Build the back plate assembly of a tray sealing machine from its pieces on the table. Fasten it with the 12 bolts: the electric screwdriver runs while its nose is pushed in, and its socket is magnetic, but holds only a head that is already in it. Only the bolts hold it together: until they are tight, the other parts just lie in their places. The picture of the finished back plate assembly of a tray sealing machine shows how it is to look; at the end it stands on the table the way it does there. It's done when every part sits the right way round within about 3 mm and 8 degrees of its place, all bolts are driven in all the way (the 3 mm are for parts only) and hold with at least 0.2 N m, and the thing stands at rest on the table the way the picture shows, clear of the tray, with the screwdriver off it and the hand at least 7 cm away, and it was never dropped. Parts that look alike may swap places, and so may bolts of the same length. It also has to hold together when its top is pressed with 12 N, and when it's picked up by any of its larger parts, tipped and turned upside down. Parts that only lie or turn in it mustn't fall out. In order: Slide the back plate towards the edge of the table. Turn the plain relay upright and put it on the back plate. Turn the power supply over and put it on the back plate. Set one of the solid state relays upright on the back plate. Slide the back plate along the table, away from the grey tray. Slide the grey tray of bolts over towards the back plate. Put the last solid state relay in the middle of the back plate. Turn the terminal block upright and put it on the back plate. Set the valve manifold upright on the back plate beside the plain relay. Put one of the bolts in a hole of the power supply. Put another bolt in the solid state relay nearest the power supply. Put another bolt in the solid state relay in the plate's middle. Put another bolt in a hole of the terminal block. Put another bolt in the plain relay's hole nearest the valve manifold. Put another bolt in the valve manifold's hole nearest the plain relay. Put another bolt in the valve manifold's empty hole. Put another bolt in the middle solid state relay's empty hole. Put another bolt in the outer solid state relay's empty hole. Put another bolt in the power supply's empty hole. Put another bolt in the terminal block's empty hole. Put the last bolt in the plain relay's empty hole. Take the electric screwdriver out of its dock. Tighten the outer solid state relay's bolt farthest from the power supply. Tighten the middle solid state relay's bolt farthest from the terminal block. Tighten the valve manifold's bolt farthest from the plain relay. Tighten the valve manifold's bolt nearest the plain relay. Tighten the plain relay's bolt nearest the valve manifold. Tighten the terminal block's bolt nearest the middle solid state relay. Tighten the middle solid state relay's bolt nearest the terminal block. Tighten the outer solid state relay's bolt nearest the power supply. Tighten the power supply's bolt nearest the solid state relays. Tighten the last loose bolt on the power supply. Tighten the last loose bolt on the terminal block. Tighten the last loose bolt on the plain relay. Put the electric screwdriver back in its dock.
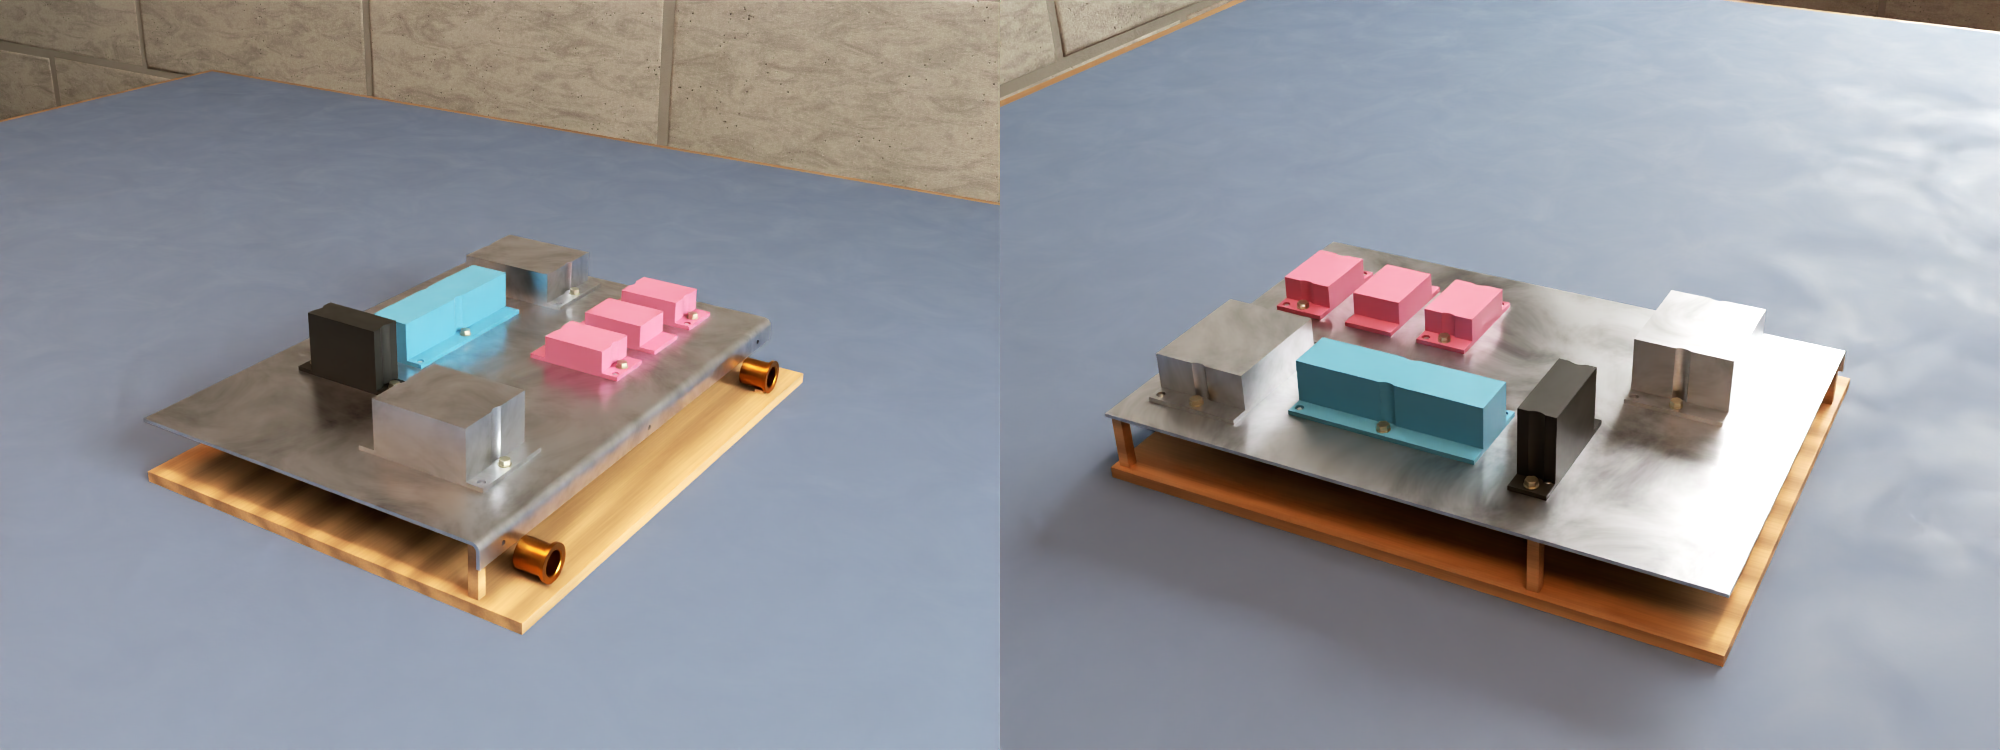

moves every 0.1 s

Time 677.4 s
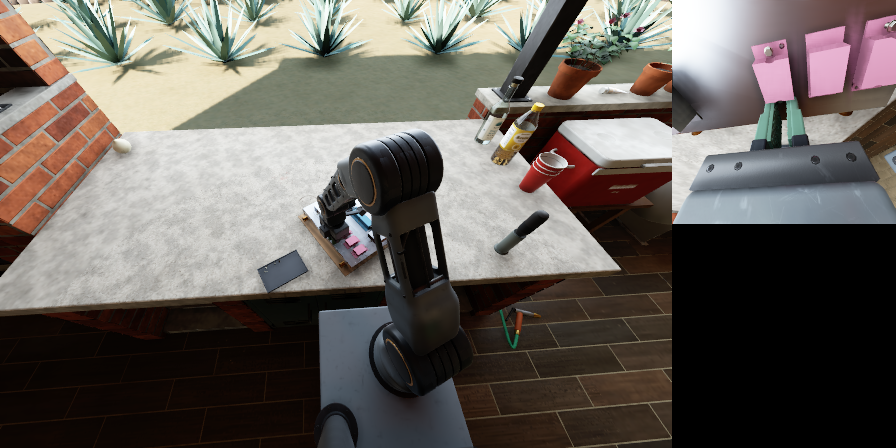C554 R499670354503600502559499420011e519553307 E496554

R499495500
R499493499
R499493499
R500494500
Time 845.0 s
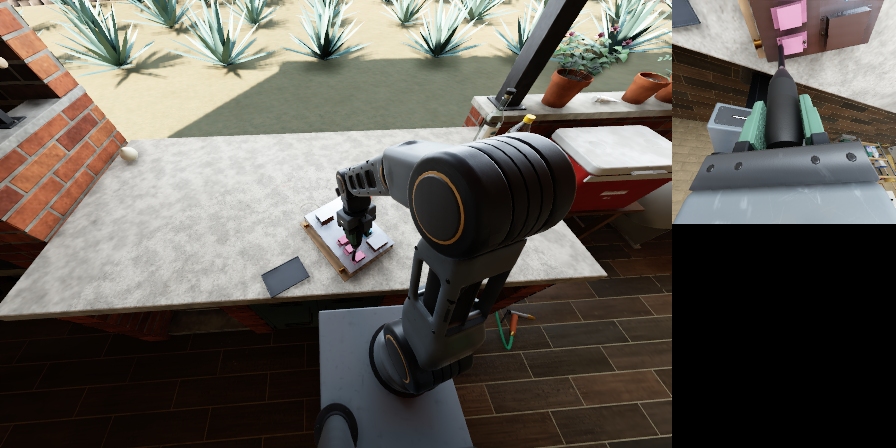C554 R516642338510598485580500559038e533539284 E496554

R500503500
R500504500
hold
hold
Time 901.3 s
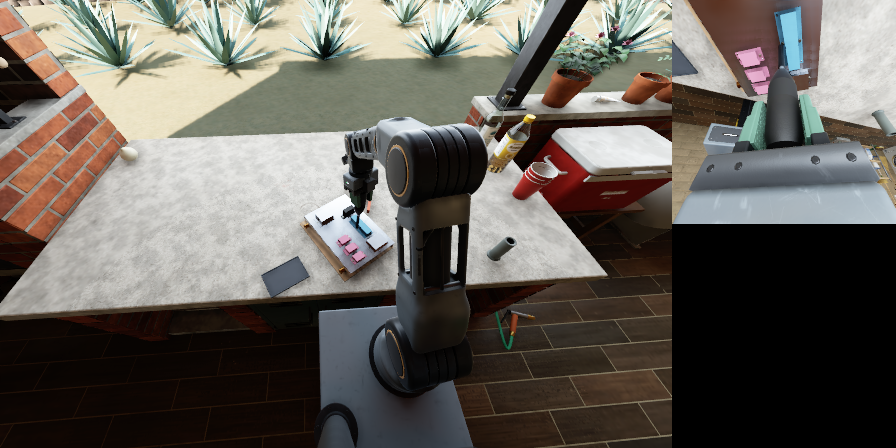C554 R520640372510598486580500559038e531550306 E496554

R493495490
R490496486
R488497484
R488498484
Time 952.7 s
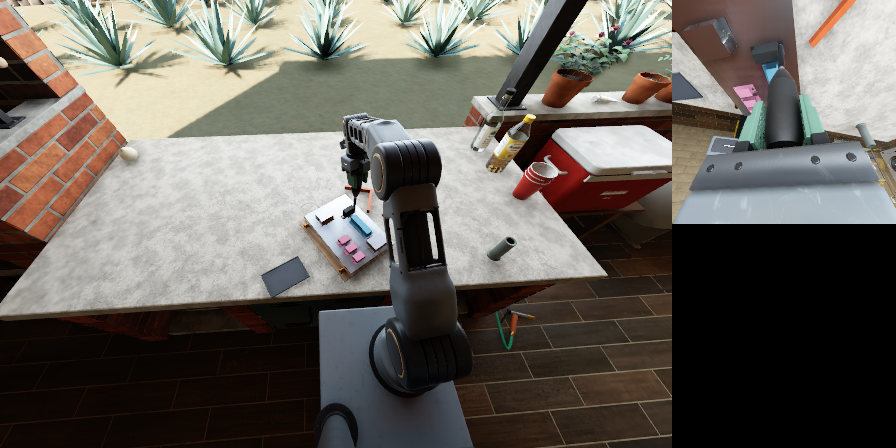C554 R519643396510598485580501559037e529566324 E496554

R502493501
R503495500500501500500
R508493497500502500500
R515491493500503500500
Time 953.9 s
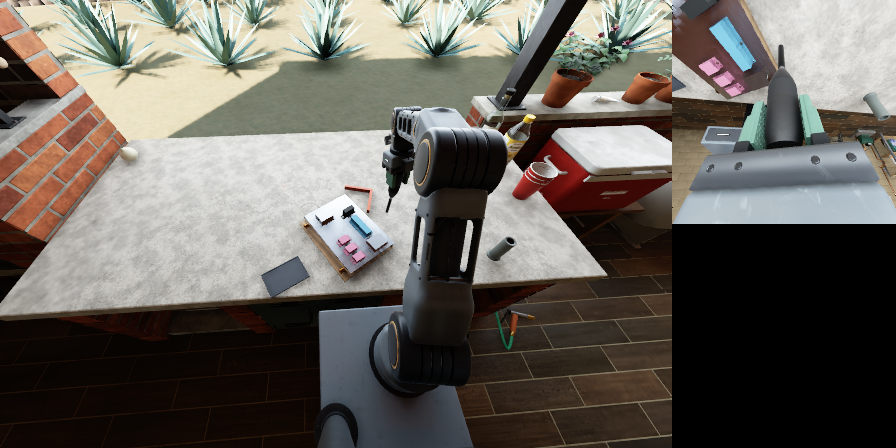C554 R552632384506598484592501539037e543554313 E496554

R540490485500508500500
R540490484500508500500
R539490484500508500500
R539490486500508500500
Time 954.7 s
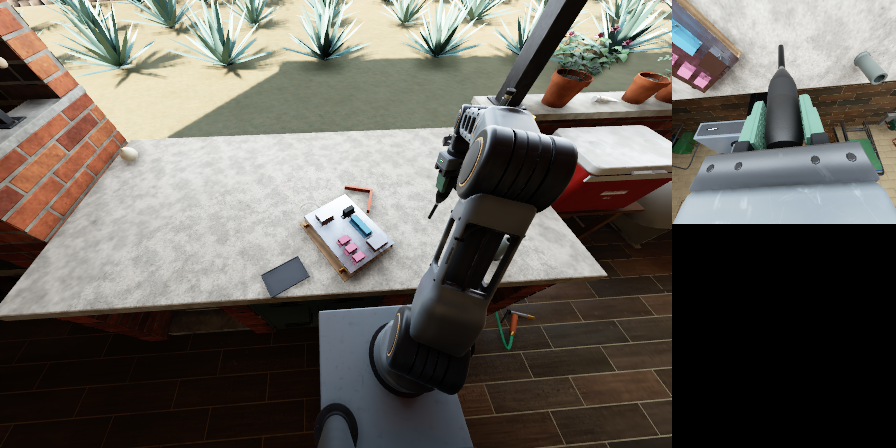C554 R587625372502598483599500515037e556550305 E496554

R541497485500509500500
R541498485500508500500
R541498484500508500500
R541498484500508499500
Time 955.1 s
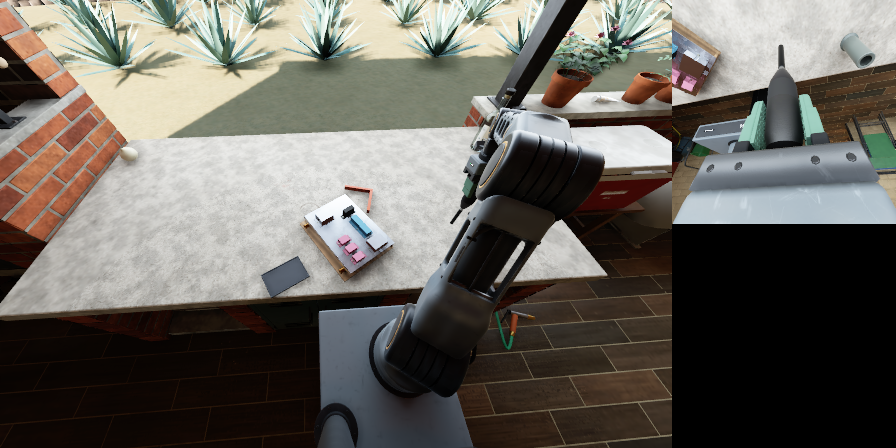C554 R605624365499598483600501502037e564552304 E496554

R541498485500508499500
R540498485500508500500
R540498484500509500500
R541498484500509500500
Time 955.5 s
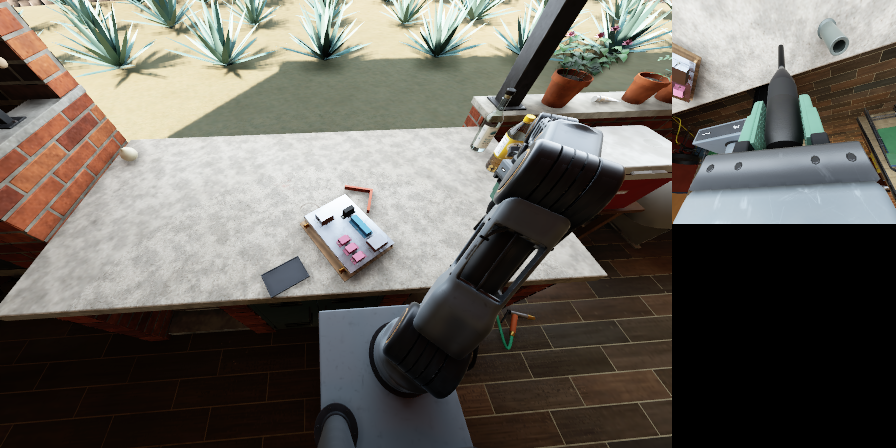C554 R623624359497598483599501490037e572555303 E496554

R541498485500508500500
R541498486500508499500
R538498486500508499500
R533498487500507500500
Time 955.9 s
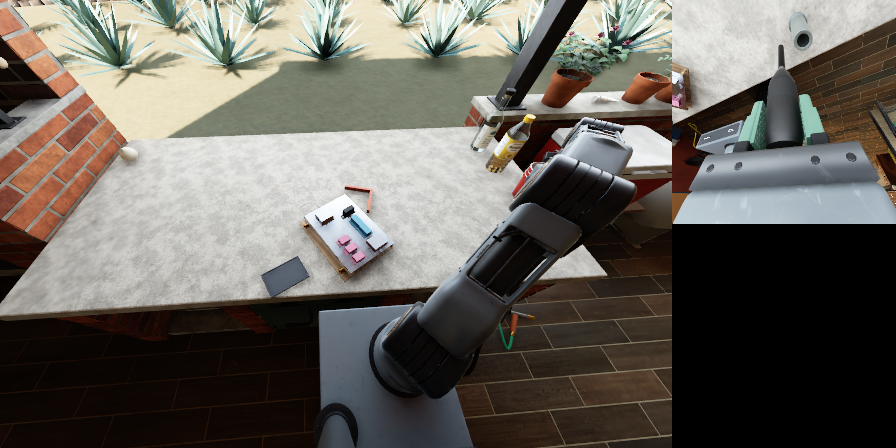C554 R641623352495598483597501477037e582562303 E496554

R526498491500505500500
R518499494500504499500
R509499496
hold
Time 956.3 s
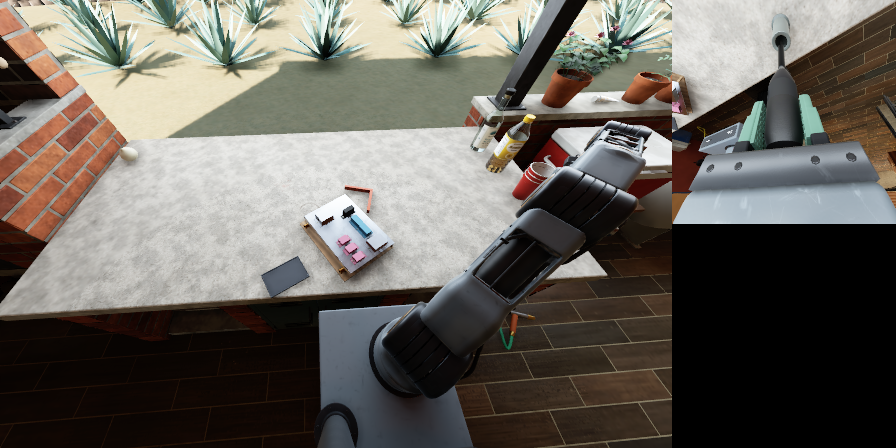C554 R649623349495598483596500471037e587566303 E496554

R500498500
hold
R500499500
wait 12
R500500500
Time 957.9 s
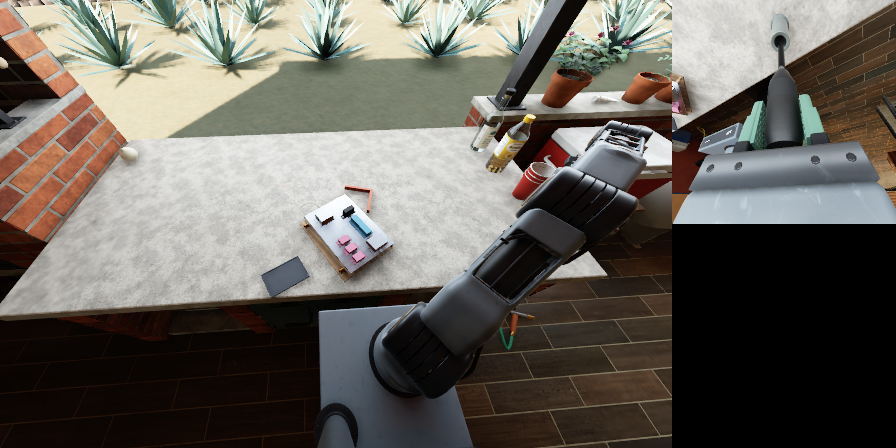C554 R649623349495598483596500471037e587566303 E496554

R500502501
R501507501
R501515502
R501524501
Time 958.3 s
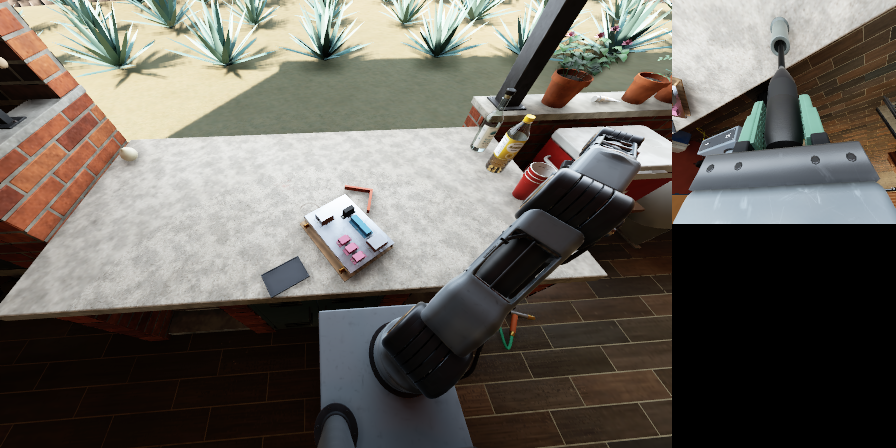C554 R650627350495598483596500471037e588568304 E496554

R500531500
R500533500
R500532500
R499528500
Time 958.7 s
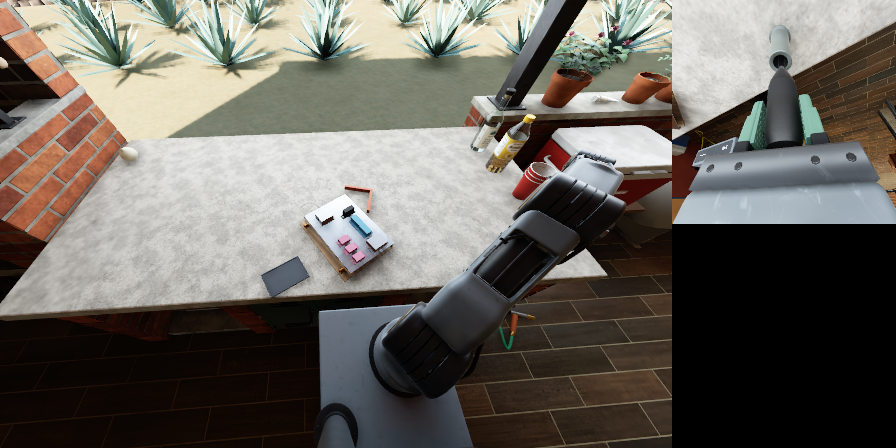C554 R650641350495598483596500471037e590571305 E496554

R499523500
R500517500
R500511500
R500505500
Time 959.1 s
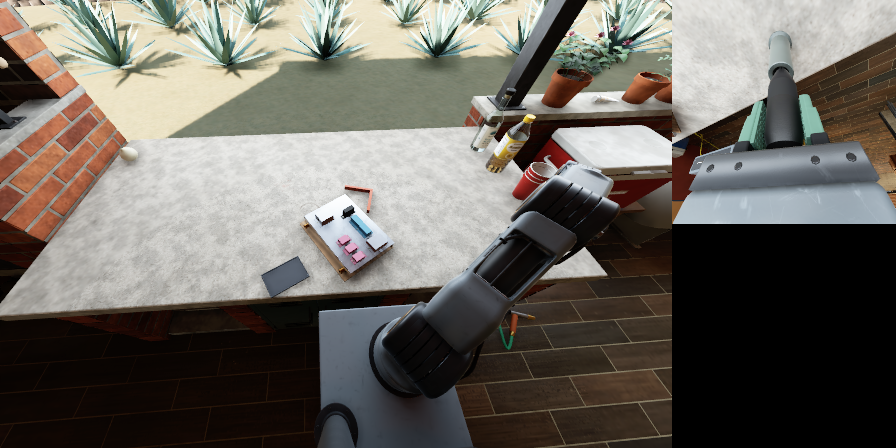C554 R650650350495598483596500471037e591573306 E496554

R500501500
R500499500
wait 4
R500499500
R500500500
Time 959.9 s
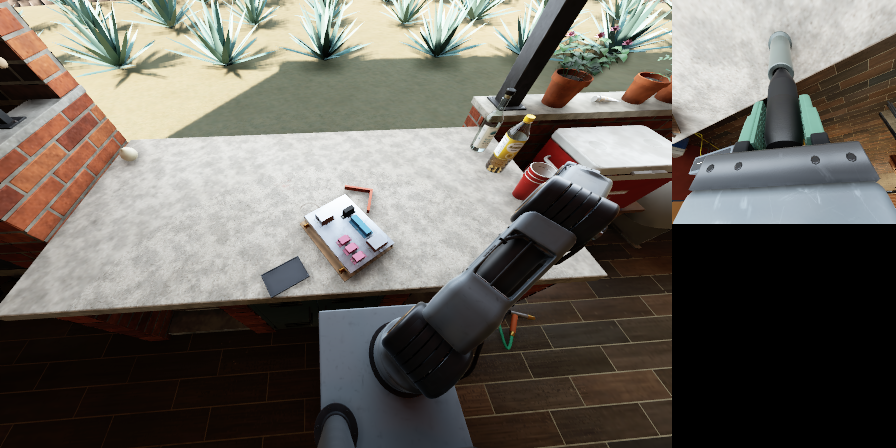C554 R650650350495598483596500471037e591574306 E496554

R499501500
R499501500
R500500500
R500500500
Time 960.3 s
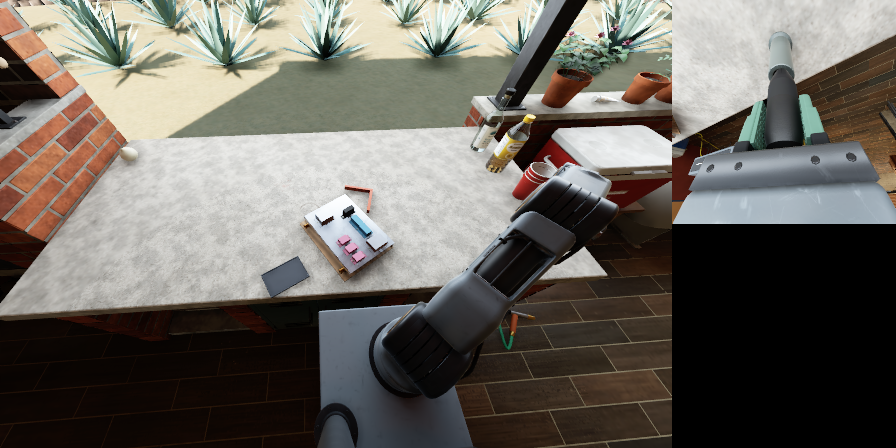C554 R650651350495598483596500471037e591574307 E496554

R500501500
hold
R500500500
R500500500
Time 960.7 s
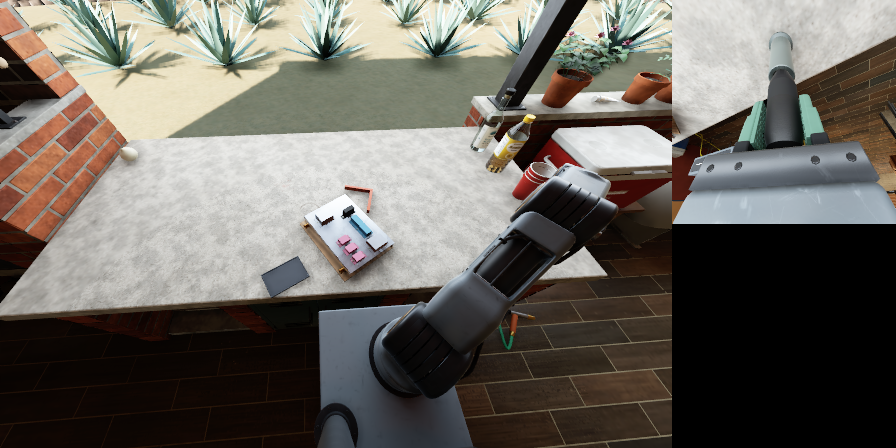C554 R650652350495598483596500471037e591574307 E496554

R500500500500500500500
R501500500
hold
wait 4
R500500500500500500523
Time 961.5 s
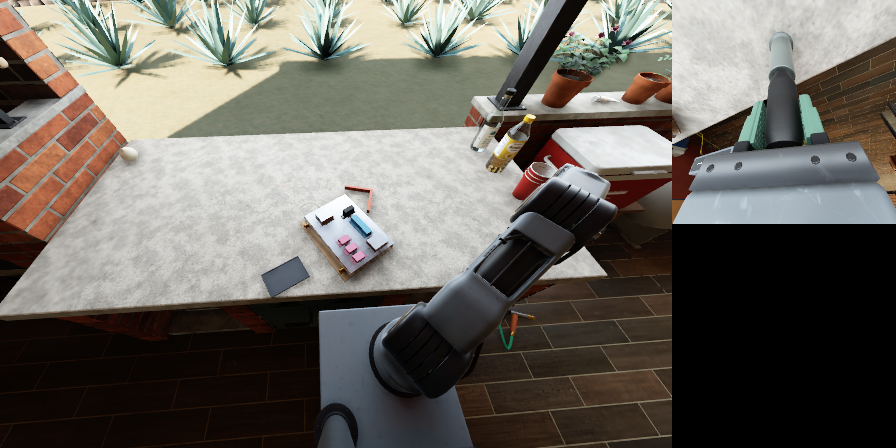C554 R650652350494598483596501471037e592575307 E496554

hold
hold
hold
R500501500
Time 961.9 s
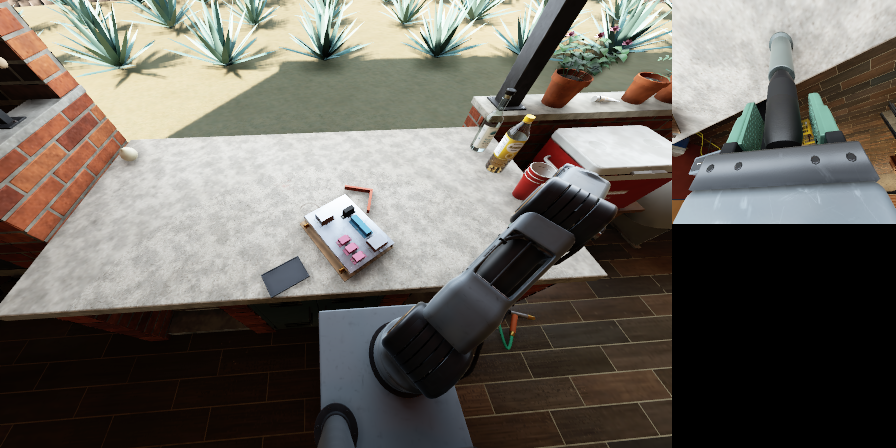C554 R650652350494598483596501471060e592575307 E496554

hold
R500500500500500499510
R500498500
R499495500500500500500
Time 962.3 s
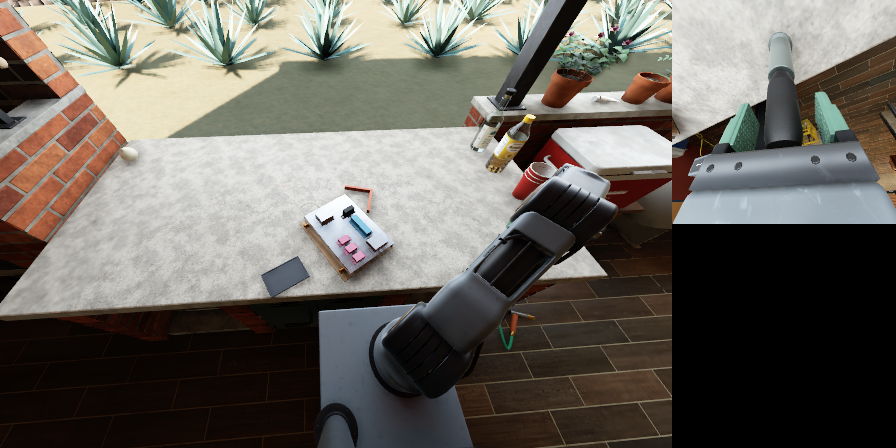C554 R650652350495598483596500471070e591574307 E496554

R500489500
R500482500
R500475500
R500469500
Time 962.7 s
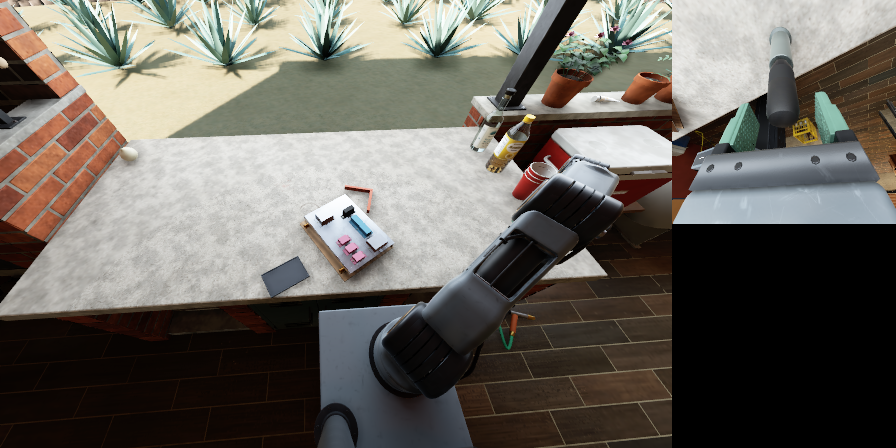C554 R650645350495598483596500471070e590572306 E496554

R500468500
R500472500
R500479500
R500487500
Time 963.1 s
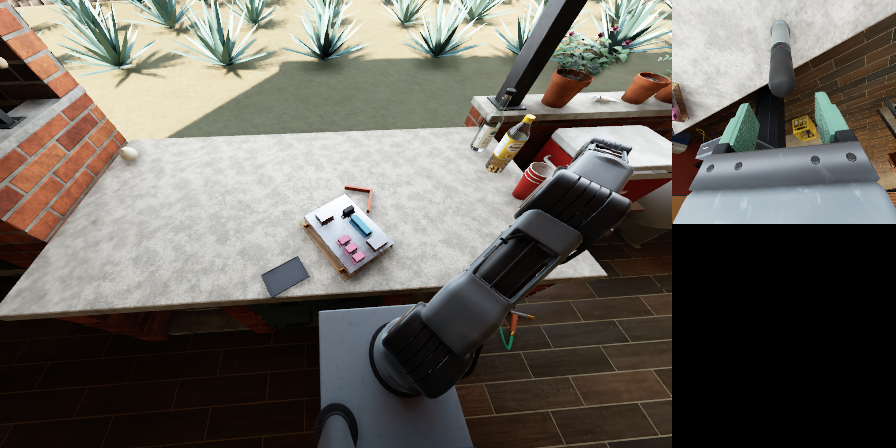C554 R650632350495598483596500471070e589569304 E496554

R500493500
R500497500
hold
hold
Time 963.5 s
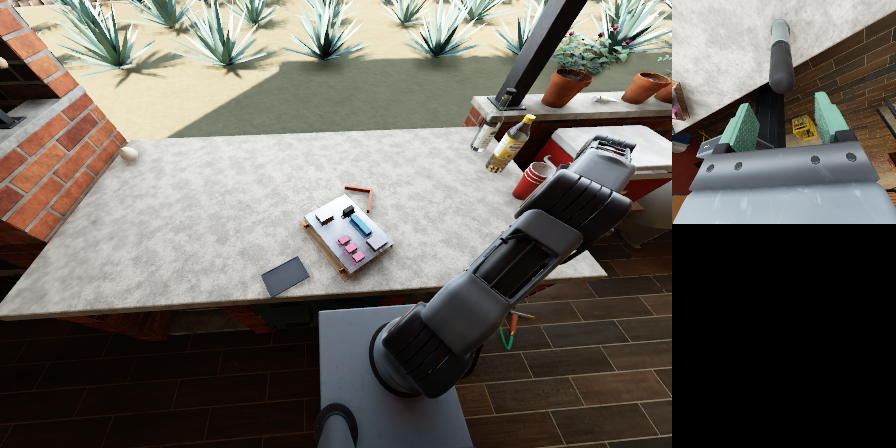C554 R650631350495598483596500471070e589568304 E496554

hold
hold
hold
hold
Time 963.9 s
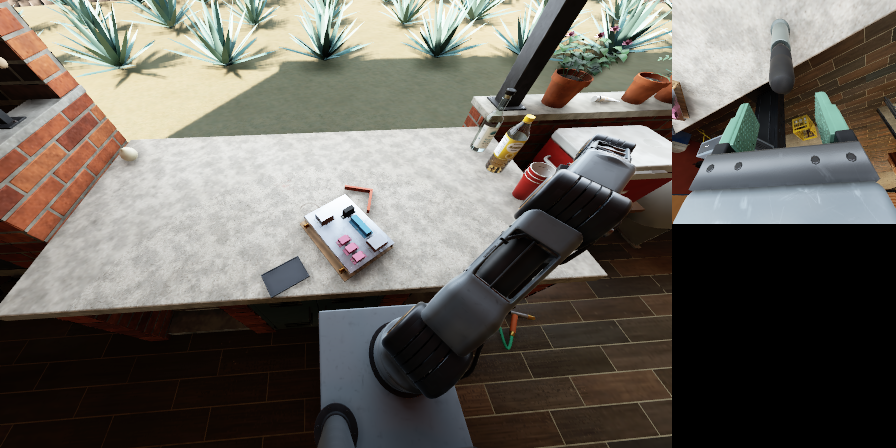C554 R650631350495598483596500471070e589568304 E496554

hold
hold
hold
hold
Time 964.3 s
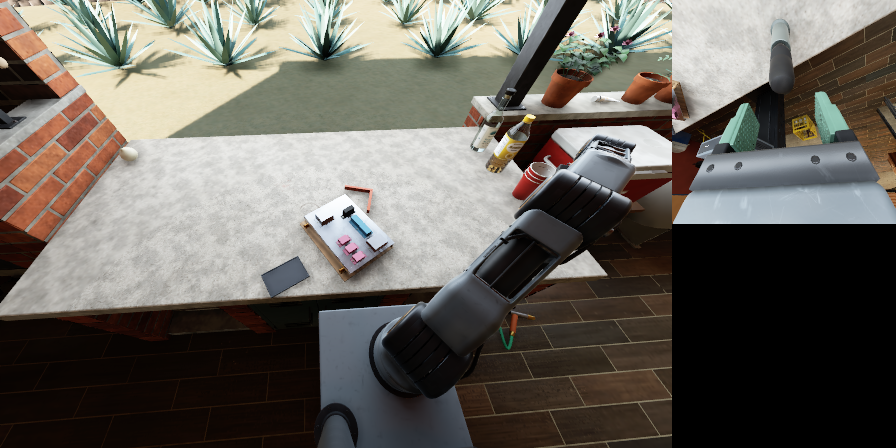C554 R650631350495598483596500471070e589568304 E496554

done
